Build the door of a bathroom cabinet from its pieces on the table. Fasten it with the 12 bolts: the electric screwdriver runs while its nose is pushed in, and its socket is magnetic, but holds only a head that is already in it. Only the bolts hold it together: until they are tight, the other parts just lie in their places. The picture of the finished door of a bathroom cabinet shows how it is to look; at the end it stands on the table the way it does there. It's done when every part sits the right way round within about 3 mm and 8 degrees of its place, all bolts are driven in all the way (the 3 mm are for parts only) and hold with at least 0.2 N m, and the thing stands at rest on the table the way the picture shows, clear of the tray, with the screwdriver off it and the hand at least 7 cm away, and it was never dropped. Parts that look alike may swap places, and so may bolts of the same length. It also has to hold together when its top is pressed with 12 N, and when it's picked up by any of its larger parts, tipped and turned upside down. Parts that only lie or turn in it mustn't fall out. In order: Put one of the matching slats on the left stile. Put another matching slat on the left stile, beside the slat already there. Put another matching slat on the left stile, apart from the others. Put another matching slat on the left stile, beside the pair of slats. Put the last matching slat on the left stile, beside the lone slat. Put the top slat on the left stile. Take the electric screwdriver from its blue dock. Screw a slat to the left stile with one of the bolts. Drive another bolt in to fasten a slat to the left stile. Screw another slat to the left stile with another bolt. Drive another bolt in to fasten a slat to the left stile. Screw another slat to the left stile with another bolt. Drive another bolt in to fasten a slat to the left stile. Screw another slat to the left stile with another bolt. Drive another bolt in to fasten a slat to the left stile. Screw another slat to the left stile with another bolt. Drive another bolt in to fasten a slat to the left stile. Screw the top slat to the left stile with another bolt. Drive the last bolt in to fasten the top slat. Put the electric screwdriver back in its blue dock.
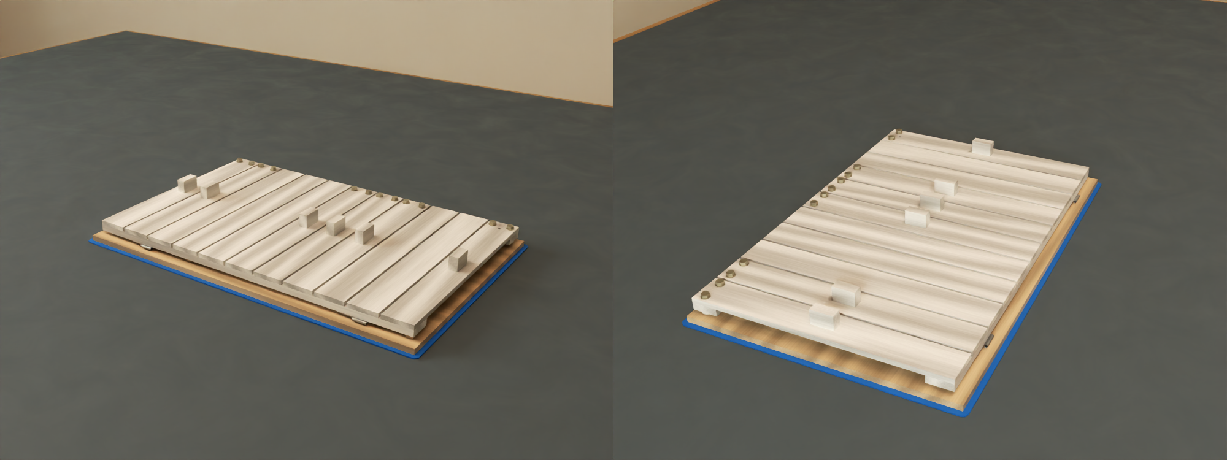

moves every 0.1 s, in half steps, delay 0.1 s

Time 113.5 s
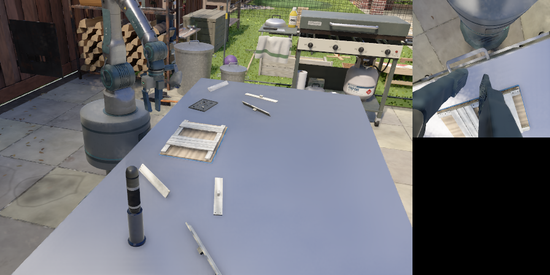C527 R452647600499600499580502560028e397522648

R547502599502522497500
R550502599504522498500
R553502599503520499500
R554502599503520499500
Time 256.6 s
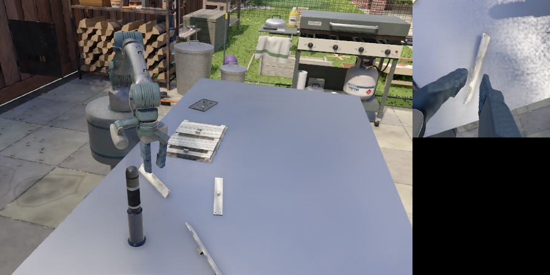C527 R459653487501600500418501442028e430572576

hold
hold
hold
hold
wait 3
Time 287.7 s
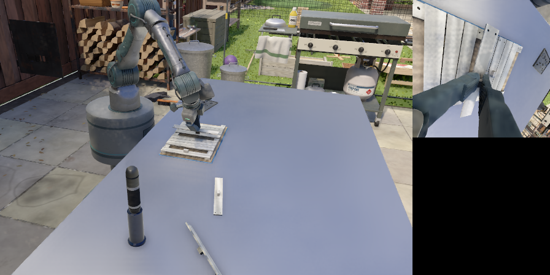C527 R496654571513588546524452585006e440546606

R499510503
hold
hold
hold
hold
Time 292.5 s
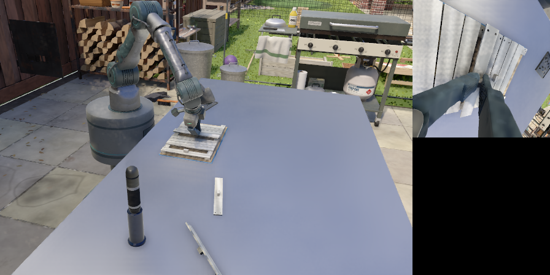C527 R496659572511588546522452585006e442548605

R497510502
R498508501
R498506501
R497506502
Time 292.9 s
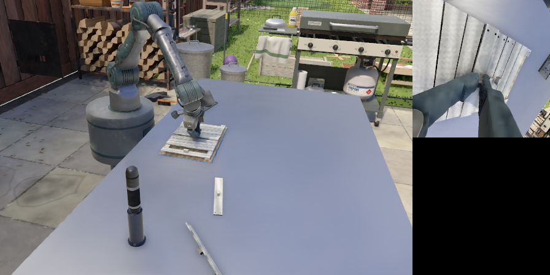C527 R496662572511588546522453585006e443548604

R498504504
hold
hold
hold
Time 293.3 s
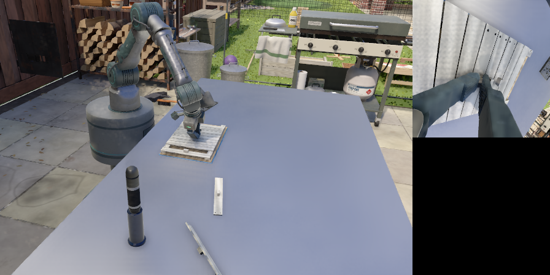C527 R496663572511588546522453585006e443549604

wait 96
R498498504500500500504
hold
hold
R499496503
R500494500
R500488500
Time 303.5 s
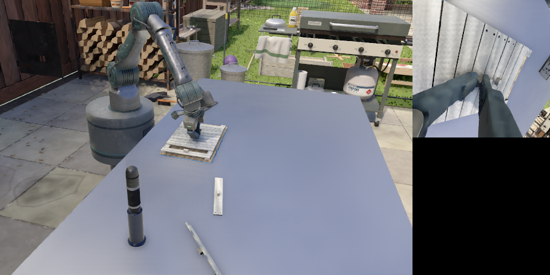C527 R496662573511588546522453585009e443548604

R499480503
R498470504
R498464504499500498518
R498468501497502499500
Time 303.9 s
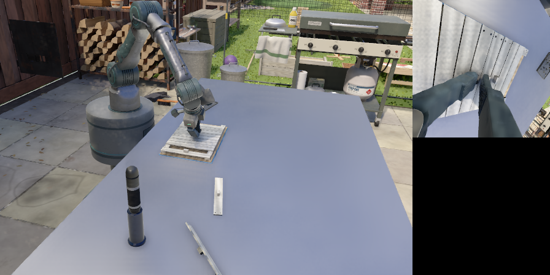C527 R496659572511588546522453585010e442547605

R502472496497506502500
R512474486492514502500
R524474474489522505500
R539476461486528504500
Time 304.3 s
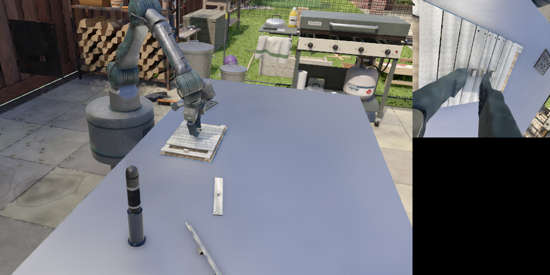C527 R497653571513590543526456586028e440545608

R552480445485530506500
R558484434483532508500
R559486430482534509500
R560488426482534510500
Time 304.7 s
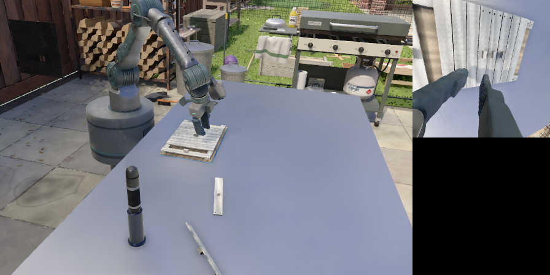C527 R506650560516594530546466582028e443546607

R560492424484532509500
R564498420485532510500
R565500419485534511500
R564504426485534511500
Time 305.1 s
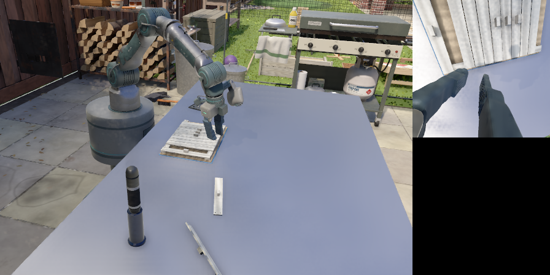C527 R519648544513598517566479572028e451555602

R560508435486532512500
R553510445488530514500
R545512453490528512500
R531512465491522511500
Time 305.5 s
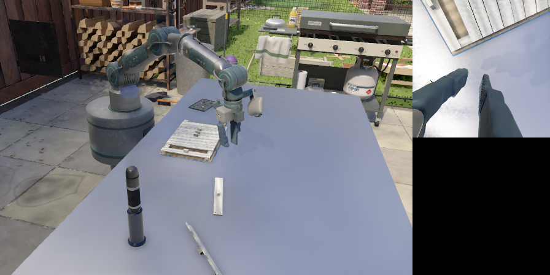C527 R532650530506600506583492556028e462573595

R516512479493518508500
R507510490495512504500
R501508494496508503500
hold
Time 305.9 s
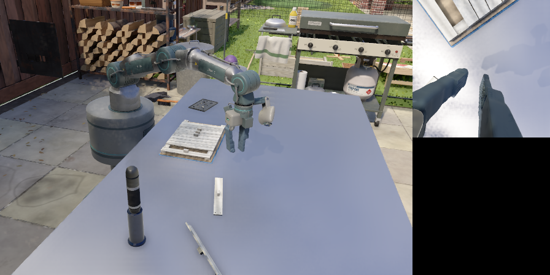C527 R536653524500600501590499544028e469587591

hold
hold
hold
R498498504
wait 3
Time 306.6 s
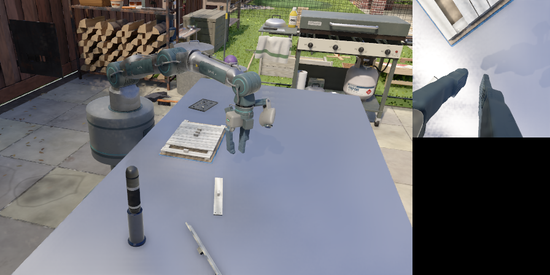C527 R537654524500600500590500543028e469589591

B500498500
B500491500
B500482500
B500472499
B500464499
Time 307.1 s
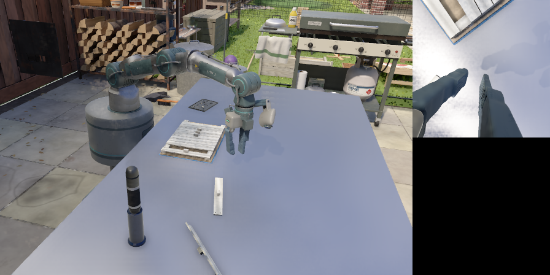C527 R536654521500600500590500543028e469589587

B499456499
B499448499
B499441499
B500436499
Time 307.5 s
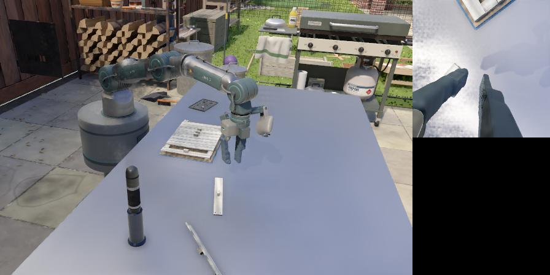C527 R531654503500600500590500543028e464589570

B500432499
B500429498
B499427498
B499426498
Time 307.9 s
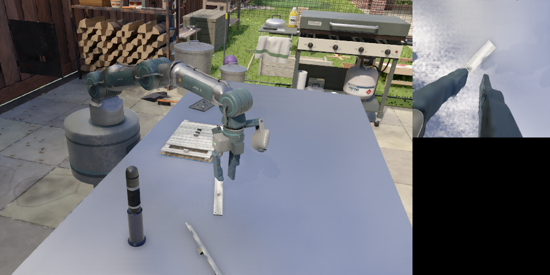C527 R523654476500600500591500542028e456589544

B499426499
B500428499
B500431499
B499435498
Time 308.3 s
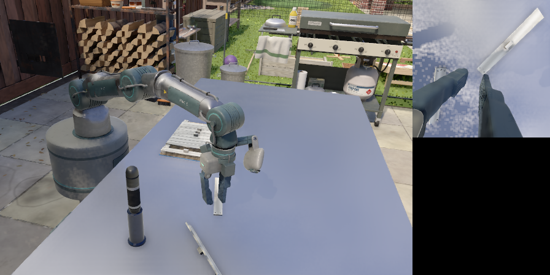C527 R514654447500600500591500542028e448589515

B499441499
B499447499
B500454499
B500462499
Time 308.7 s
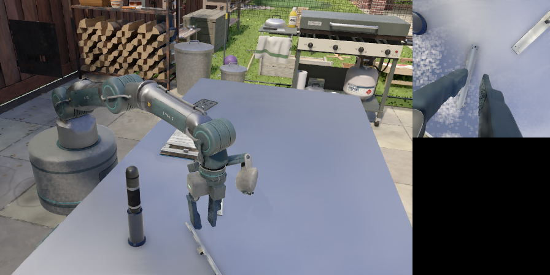C527 R507654422500600500591500542028e441589491

B500471499
B500480500
B500490500
hold
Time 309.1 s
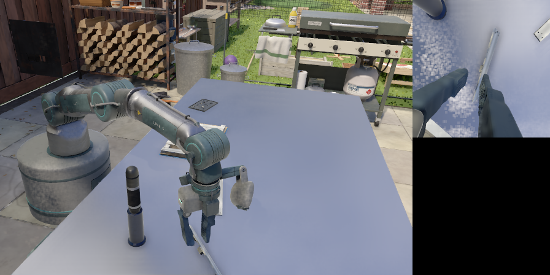C527 R503654409500600501591500541028e437589478

hold
hold
hold
hold
